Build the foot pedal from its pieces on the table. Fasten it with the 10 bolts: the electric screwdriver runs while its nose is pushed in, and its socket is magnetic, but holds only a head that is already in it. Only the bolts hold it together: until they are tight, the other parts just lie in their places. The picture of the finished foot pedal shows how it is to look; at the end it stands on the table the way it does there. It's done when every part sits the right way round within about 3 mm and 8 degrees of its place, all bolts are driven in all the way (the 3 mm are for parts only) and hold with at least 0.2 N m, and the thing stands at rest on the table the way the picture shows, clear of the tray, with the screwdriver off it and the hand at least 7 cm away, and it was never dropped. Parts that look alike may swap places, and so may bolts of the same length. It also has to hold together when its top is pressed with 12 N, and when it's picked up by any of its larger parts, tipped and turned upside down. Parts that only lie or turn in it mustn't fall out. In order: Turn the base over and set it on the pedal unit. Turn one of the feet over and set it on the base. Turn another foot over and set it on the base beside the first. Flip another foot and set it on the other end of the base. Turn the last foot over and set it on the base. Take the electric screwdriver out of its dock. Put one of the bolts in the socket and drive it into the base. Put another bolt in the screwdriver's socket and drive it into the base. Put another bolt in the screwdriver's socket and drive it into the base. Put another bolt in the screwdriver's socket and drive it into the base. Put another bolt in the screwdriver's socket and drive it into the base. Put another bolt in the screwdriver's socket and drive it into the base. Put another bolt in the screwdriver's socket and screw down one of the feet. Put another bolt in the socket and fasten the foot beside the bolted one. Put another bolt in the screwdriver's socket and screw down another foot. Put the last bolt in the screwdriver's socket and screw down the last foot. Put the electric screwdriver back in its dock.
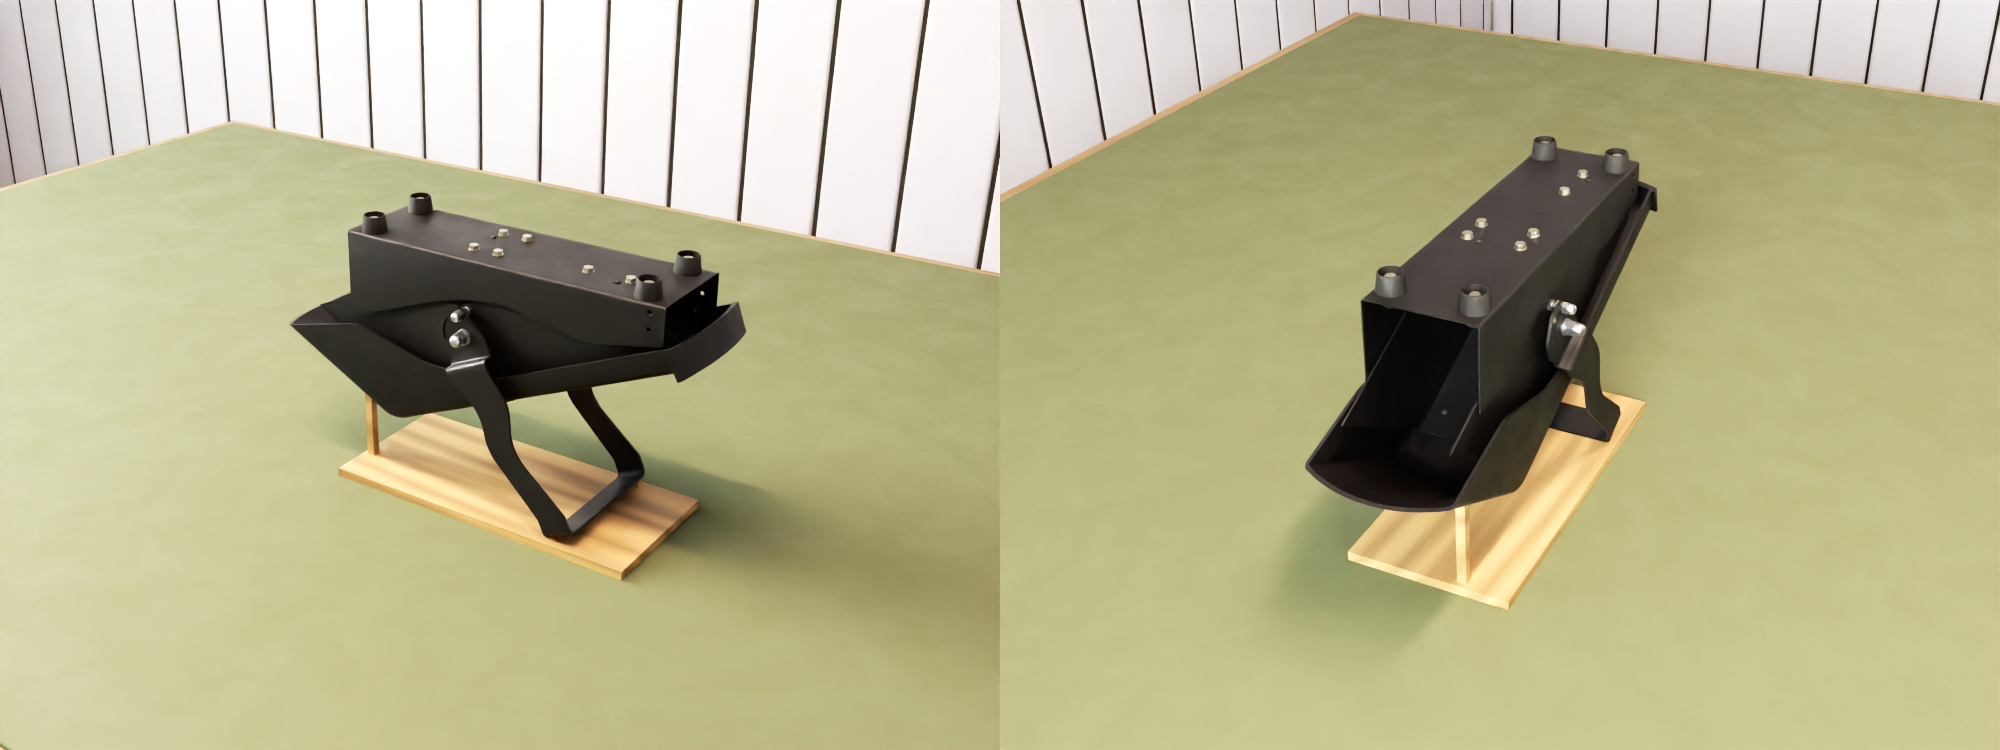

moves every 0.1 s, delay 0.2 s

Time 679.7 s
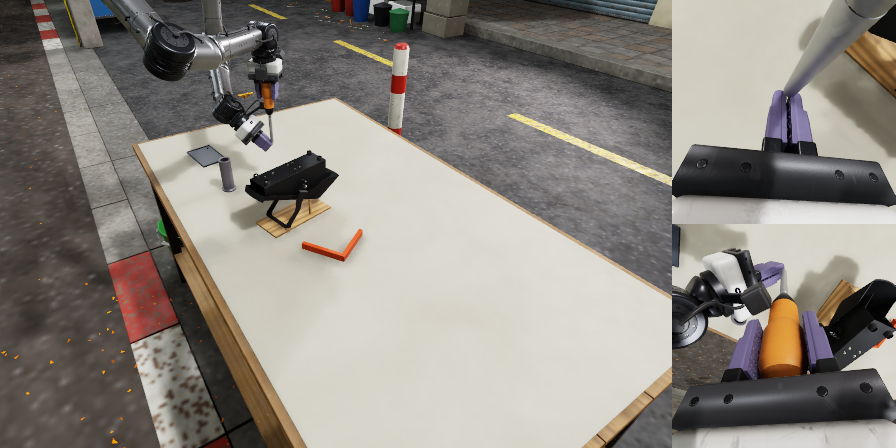C537 R448623577499600501598501482037e404570508 L445668578573566484479500402002e390607659

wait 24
L501500500500500500515
L501500500500500500508
hold
hold
hold
hold
R501498501 L499500501500500500519
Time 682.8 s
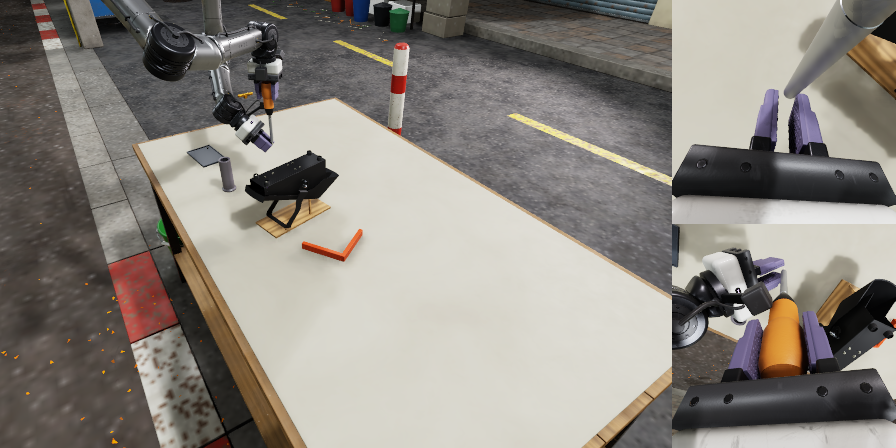C537 R448623577500600500598500482037e404570508 L446668578573566484479500402010e391607659

R501496500 L496500501
R502492499 L491500502500501500500
R504487495 L483501504501503501500
R510482489500502500500 L476502508502506503500
R520478478500505500500 L473504512503513508500
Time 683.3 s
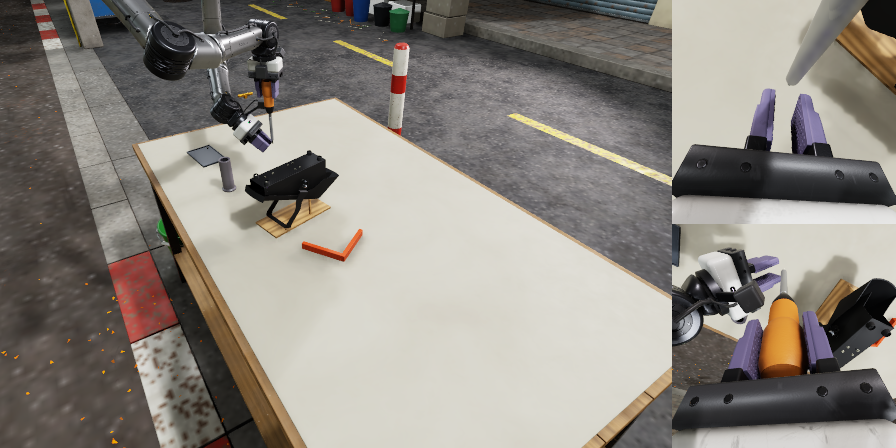C537 R449620576500600501598500482037e405569508 L442668579573566483477500403028e388606661

R527476470500508500500 L473505515504520512500e507496535
R531476466500509500500 L474506518506524514500
R531478466500508499500 L472506519508526514500
R530482466500508499500 L471507520510527514500
R530485468500509500500 L471506521511527513500e533494528
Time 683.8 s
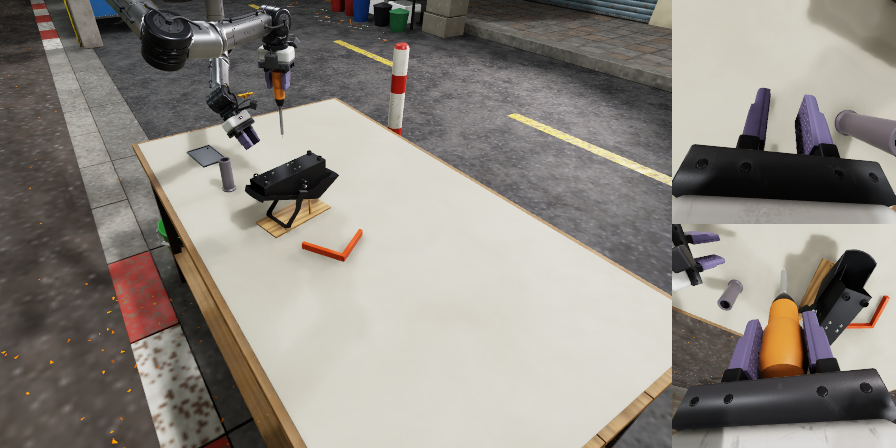C537 R460610563500600501596501471037e406563502 L428670586552580470448501414028e390605674

R532490468500509500500 L473505522512527512500
R530495469500509500500 L473505523514527511500
R524498474499507500500 L473506522515527510500
R518500481499504499500 L474506522515526508500
R513502487 L475505523515525506500
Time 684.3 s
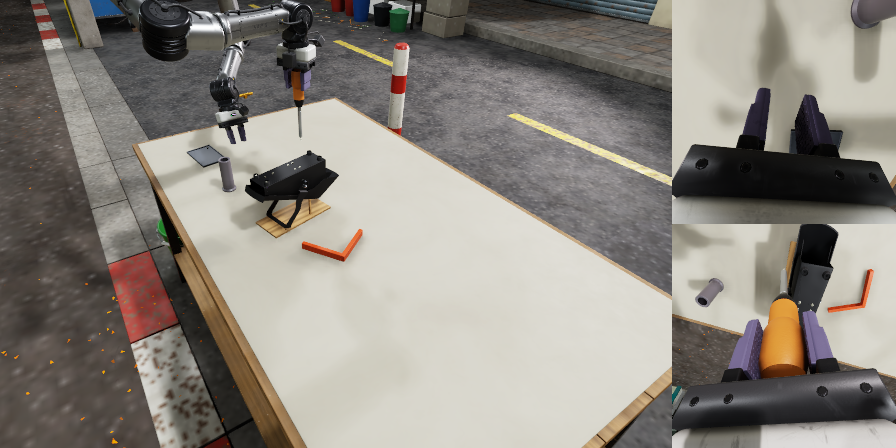C537 R477604544499600501589501455037e409556499 L411674599515595474411502454028e408601688

R508502490 L475504522516525505500
R505501494 L476503522517526504500
R503499497 L476503523517526502500
R501499499 L476504525517526500500e507502490
R500500499 L476504525517527498500
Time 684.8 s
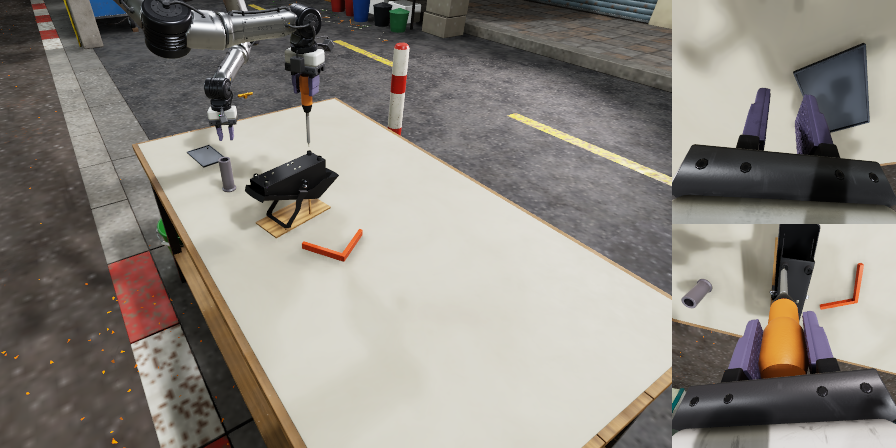C537 R481605540500600500589500454037e410555500 L398676612502600500400502500028e414601687

L477503524517527496500
L477503523517526495500
L477503523516526493500
L478503523515526492500
L479504522514526491500
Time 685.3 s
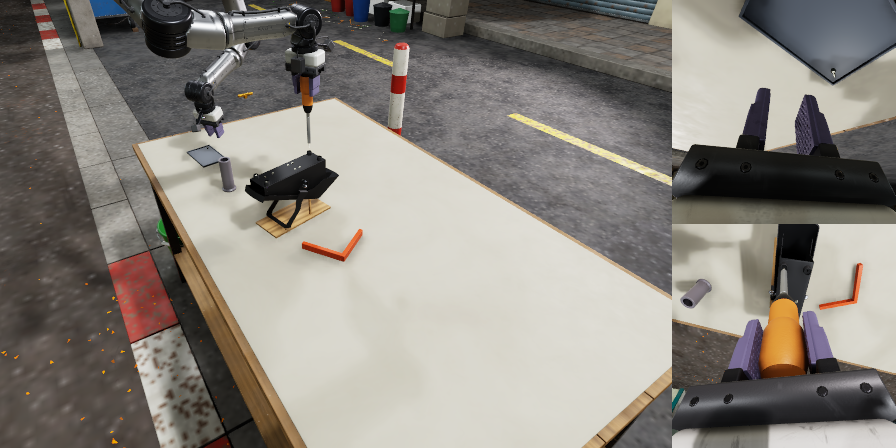C537 R481606539500600500589500454037e410555500 L387677624514596524410502544028e414602682

L481506519512523491500
L487509513509517493500
L493511508505510496500
L498510503502505498500
L499507502
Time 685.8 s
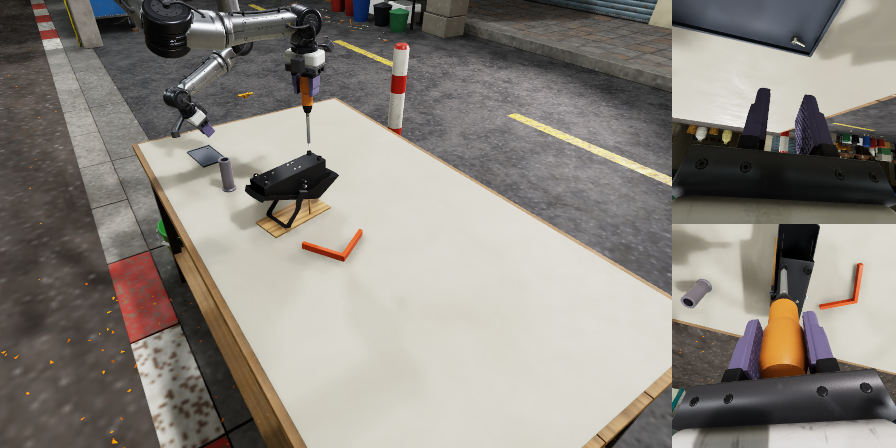C537 R481606539500600500589500454037e410555500 L378681634539586533435501576028e407605675

hold
hold
hold
hold
hold
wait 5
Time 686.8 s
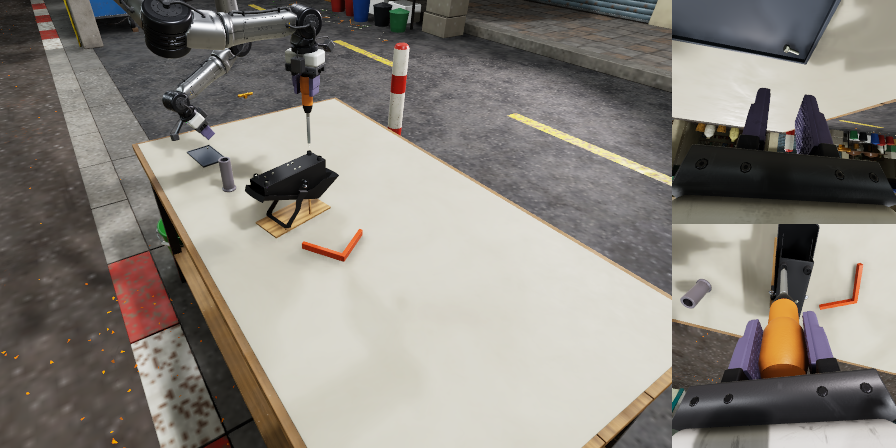C537 R481606539500600500589500454037e410555500 L378683635541585532437501577028e405605674

hold
hold
hold
hold
hold
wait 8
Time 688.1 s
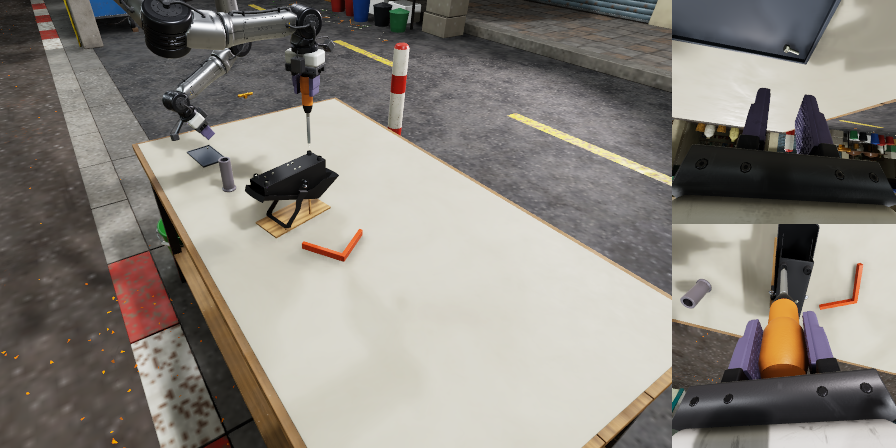C537 R481606539500600500589500454037e410555500 L378683635541585532437501577028e406605674

hold
hold
hold
hold
hold
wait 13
